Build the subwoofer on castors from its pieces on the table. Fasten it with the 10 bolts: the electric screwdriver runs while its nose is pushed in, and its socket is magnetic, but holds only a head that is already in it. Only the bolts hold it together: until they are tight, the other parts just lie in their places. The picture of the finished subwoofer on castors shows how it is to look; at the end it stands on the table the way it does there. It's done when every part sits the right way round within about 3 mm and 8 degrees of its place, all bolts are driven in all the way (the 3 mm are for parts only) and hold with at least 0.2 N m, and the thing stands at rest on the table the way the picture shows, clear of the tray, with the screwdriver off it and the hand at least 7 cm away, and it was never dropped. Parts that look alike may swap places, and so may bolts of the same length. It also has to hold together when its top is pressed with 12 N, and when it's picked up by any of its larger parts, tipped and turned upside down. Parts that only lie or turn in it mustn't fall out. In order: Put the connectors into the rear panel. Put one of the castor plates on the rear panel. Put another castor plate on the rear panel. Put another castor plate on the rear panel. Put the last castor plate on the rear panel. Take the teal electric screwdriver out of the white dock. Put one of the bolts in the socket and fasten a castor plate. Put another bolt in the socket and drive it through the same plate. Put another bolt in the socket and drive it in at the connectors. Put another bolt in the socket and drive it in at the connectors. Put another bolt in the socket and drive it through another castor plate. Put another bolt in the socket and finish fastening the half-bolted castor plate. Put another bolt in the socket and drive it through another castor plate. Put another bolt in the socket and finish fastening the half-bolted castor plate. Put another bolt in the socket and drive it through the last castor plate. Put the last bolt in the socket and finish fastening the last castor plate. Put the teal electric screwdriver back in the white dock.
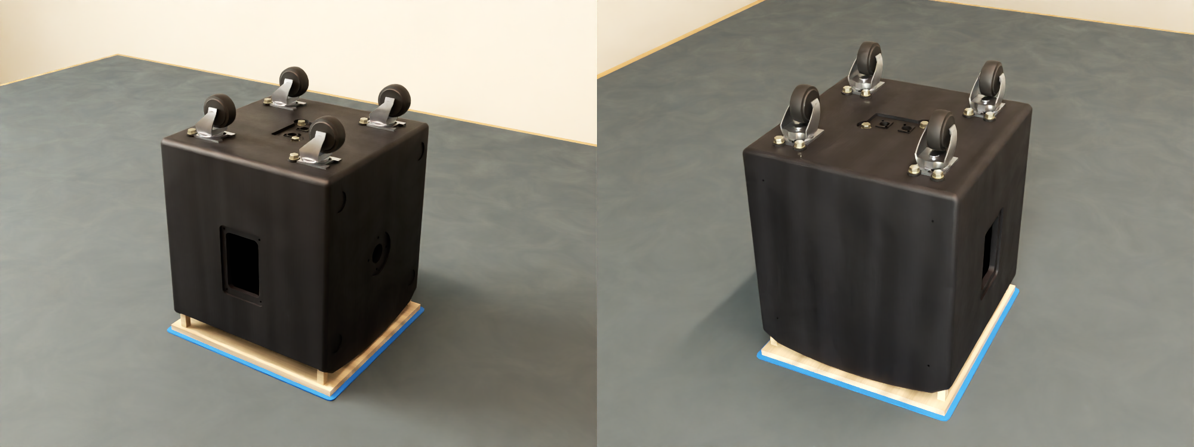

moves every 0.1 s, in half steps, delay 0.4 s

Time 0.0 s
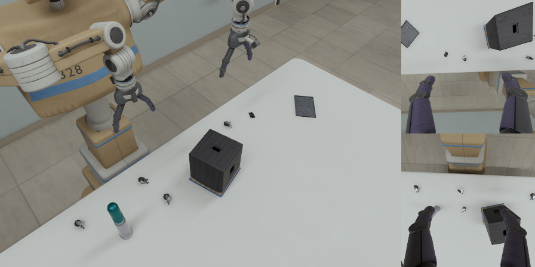C549 R438677424500600500575500566126t500426646i500574647e400599391 L528663476500600499426500433126t500575646i500426647e495571519

R496498501 L496496501
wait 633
L498496501499498498500
L506496508500492497500
L514494520499482496500
L523490530497468492500
L534490542495456489500e497500531
L542490556494444485500
L547490567491434484500e493504546
L548494579490424485500
L549498590489414484500e492516559
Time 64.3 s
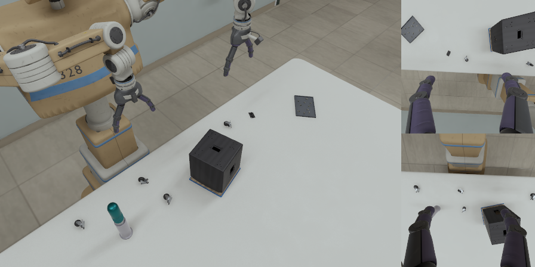C549 R438677424500600500575500566126t500426646i500574647e400599391 L532662479503600498435501424126t500575646i500426647e495572523

L545506600486406483500e492522562
L538516603482400485500
L530528606481396487500e494538565
L523542606478390489500
L512556597478390489500
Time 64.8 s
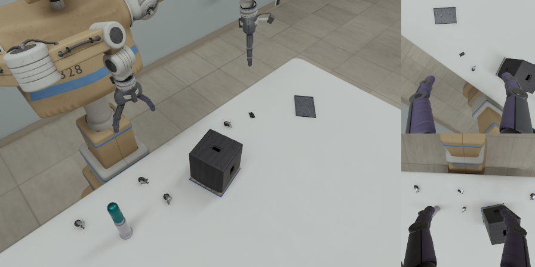C549 R438677424500600500575500566126t500426646i500574647e400599391 L545661498518598497493498400126t500575646i500426647e493574537

L499570586477388492500
L490578573475390493500
L483588556475392493500e506574537
L478592535477396492500e513584530
L476592514478402493500e519586516
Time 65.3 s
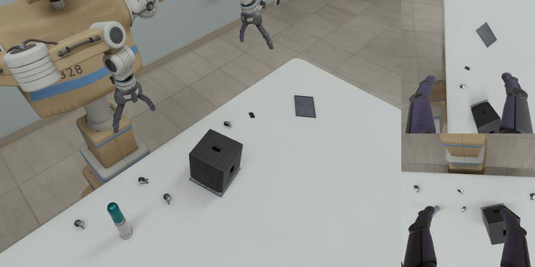C549 R438677424500600500575500566126t500426646i500574647e399599391 L553671526529596501576478439126t500575646i500426647e491585556

L476590497479406490500e524584503
L479582480480412489500e526580492
L483566465482422485500
L486558456483428483500
L492544450483434480500
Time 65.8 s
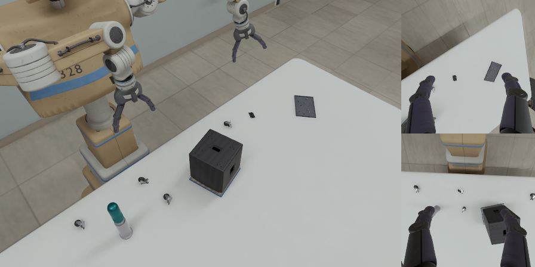C549 R438677424500600500575500566126t500426646i500574647e399598390 L549695539530595509590469532126t500575646i500426647e492604565

L500532444481440477500
L507516444482450474500e527538459
L512506443481454472500e528526453
L517494444481460472500
L517488451482466471500e523510457
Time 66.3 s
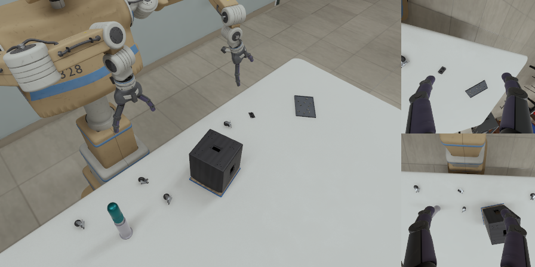C549 R438677424500600500575500566126t500426646i500574647e399599390 L546713529534593516541470586126t500575646i500426647e499621560

L517482454482470471500
L519478457482476474500e519498460
L516478464484480477500
L515476470486484480500e512494472
L510480479490488485500
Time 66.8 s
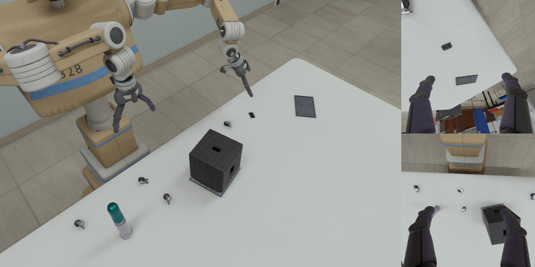C549 R438677424500600500575500566126t500426646i500574647e400598390 L551715515549585517498481598126t500575646i500426647e506628549

L507484485492492489500
R496500501 L501490492494496492500e506498491
L498492497
hold
hold
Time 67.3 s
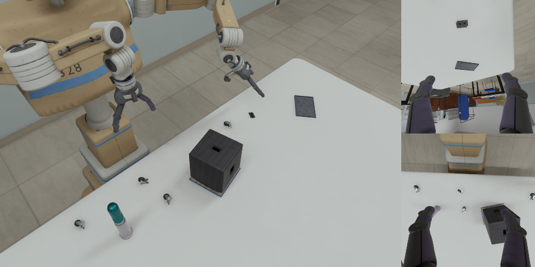C549 R438677424500600500575500566126t500426646i500574647e400597390 L557710506562577516479497598126t500575646i500426647e509627541

hold
hold
R496502501 L497500500e500510500
R496512501 L497512500e498528504
R497528500 L496526501e496548508
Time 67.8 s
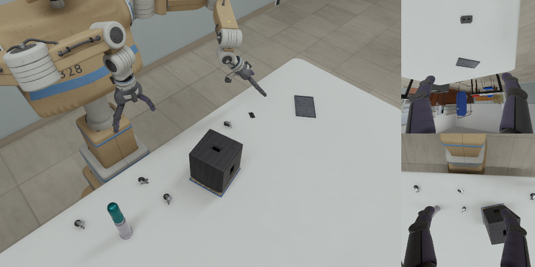C549 R438677424500600500575500566126t500426646i500574647e400598391 L557709505565575515477500597126t500575646i500426647e510626540

R497540500e502544503 L496538501e496562508
R496552501e501556502 L497548500e497572507
R496558501e501562502 L497556500e496578505
R496564501e501568502 L497562500e498582504
R496562501e500568503 L497562500e501582504
R496560501e498566504 L496560501e502580503
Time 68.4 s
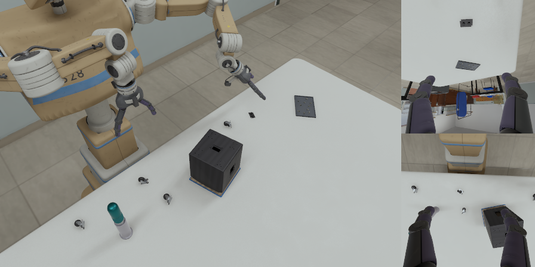C549 R438683424500600500575500566126t500426646i500574647e400604391 L557715505564575515477500597126t500575646i500426647e509635541

R497554500e496560505 L496552501e504574502
R497544500e495548506 L496540501e506562501
R496532501e495536506 L496528501e507552500
R496514501 L497512500e507534500
hold
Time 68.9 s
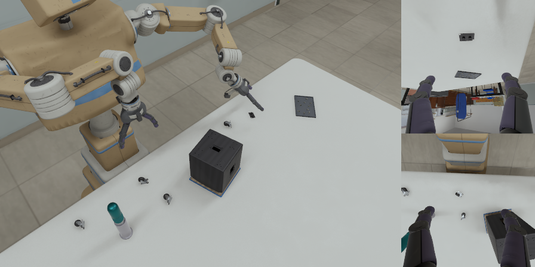C549 R438700424500600500575500566126t500426646i500574647e401621389 L557732505564575516476500597126t500575646i500426647e507655543

L498494501
hold
hold
hold
hold
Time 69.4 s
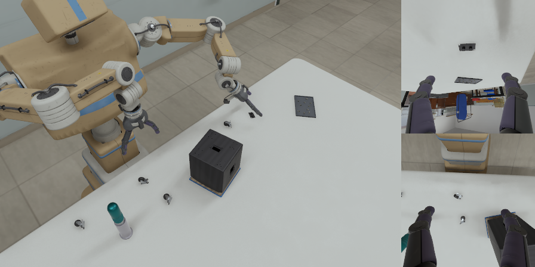C549 R438707424500600500575500566126t500426646i500574647e401629389 L557739505565575515477500597126t500575646i500426647e507666544

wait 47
L494500499t500493500i500507500
L494514499t500488500i500512500
L493532497t500489500i500511500
L493546497t500491500i500511500
L493550500t500493500i500511500
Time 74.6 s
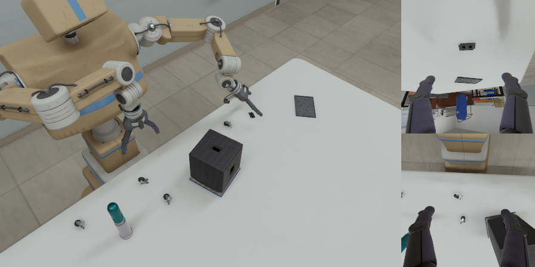C549 R438707423500600500575500566126t500426646i500574647e401629390 L557739505565575515477500597126t500575646i500426647e507665544

L493542500t500495500i500511500
L496530501t500495500i500511500
L496512501t500494500i500511498
L496500501t500493500i500511494
Lt500492499i500512488
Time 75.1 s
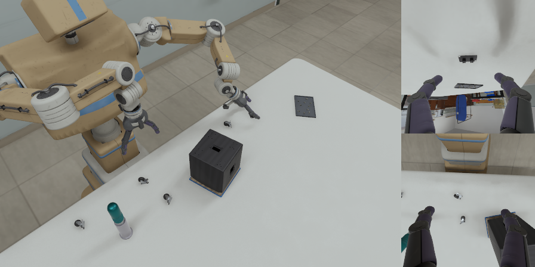C549 R438707423500600500575500566126t500426646i500574647e401629390 L557749505564575516477500597099t500559646i500443647e506669543

Lt500492498i500512486
Lt500492495i500511489
Lt500492492i500510494
Lt500491489i500509498
Lt500488489i500505500
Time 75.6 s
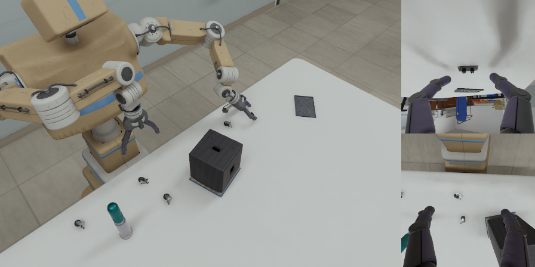C549 R438707423500600500575500566126t500426646i500574647e401629389 L556753505565575515477500597071t500549646i500461641e506671543

Lt500490492i500504500
L497502500t500493496
L499510498t500495499
L500516500t500495500
L500516500t500495500
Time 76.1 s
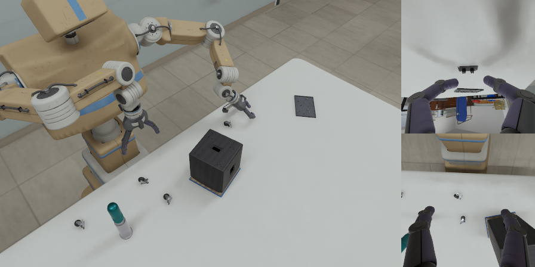C549 R438707423500600500575500566126t500426646i500574647e401629390 L556753505565575515477500597041t500534634i500476630e506671543

L499512498t500497500
L497508500
L497504500
hold
hold
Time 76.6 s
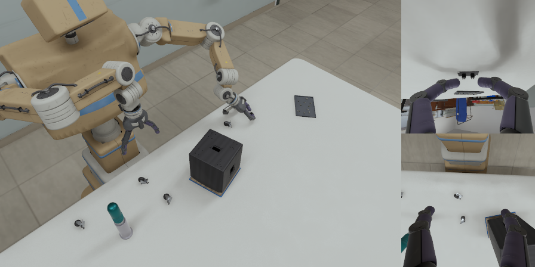C549 R438707424500600500575500566126t500426646i500574647e401629390 L557757505565575515477500597029t500524630i500478630e506672543

Lt500496500i500505500
hold
hold
Lt500502500i500501500
Lt500499499i500503499
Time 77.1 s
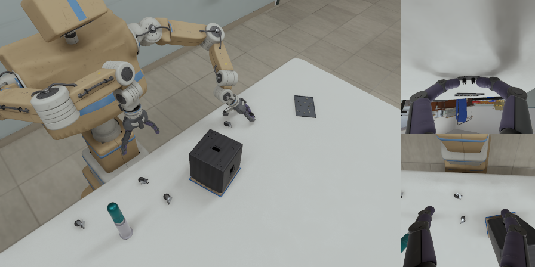C549 R438707423500600500575500566126t500426646i500574647e401629390 L557759504565575515477500597027t500522630i500478630e505673542

Lt500497498i500506497
hold
Li500505498
Lt500496499
Li500506498
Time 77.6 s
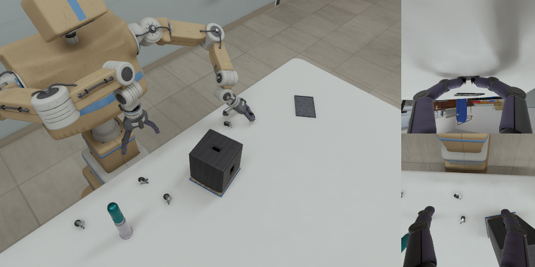C549 R438707423500600500575500566126t500426646i500574647e401629390 L557759504565575515477500597020t500520630i500483630e506673542

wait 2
Lt500496498
hold
L498488501501502502500
L498478501504504502500
L502474499518516502500
L506478498539532504500
L509480499553542507500
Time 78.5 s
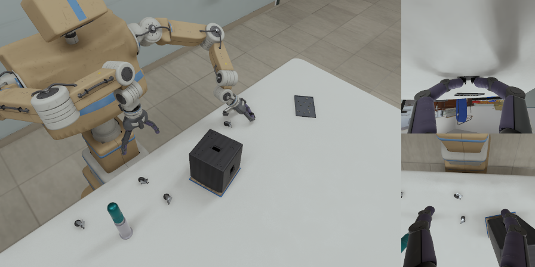C549 R438707423500600500575500566126t500426646i500574647e401629390 L557759504564575515477500597018t500519630i500484630e505673542

L510478498560548509500
L510480498561548511500
L513480498562548513500
L512482496565548516500
L510482498563544517500
